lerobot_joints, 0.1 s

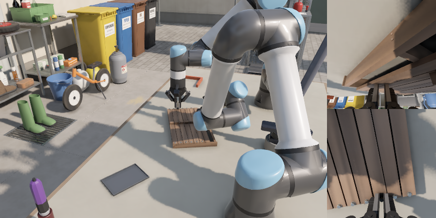R joints 18 16 119 135 90 -87, 488 -143 814, -1 0 -100, 97 26 -1, 6. L joints 55 35 126 205 108 18, 360 -106 811, 64 -37 -68, 50 87 0, 8. Camera 72 1046 1454, 34 -82 -47, -93 -38 -2
{"right_j1.pos": 17.7, "right_j2.pos": 15.8, "right_j3.pos": 119.4, "right_j4.pos": 135.1, "right_j5.pos": 90.1, "right_j6.pos": -87.2, "right_grip.pos": 7, "left_j1.pos": 54.7, "left_j2.pos": 34.6, "left_j3.pos": 126.2, "left_j4.pos": 205.3, "left_j5.pos": 108.0, "left_j6.pos": 17.6, "left_grip.pos": 9}

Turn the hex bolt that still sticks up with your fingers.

{"right_j1.pos": 17.6, "right_j2.pos": 15.9, "right_j3.pos": 119.4, "right_j4.pos": 135.0, "right_j5.pos": 90.3, "right_j6.pos": -87.2, "right_grip.pos": 0, "left_j1.pos": 54.4, "left_j2.pos": 36.0, "left_j3.pos": 125.8, "left_j4.pos": 204.8, "left_j5.pos": 107.4, "left_j6.pos": 17.7, "left_grip.pos": 10}
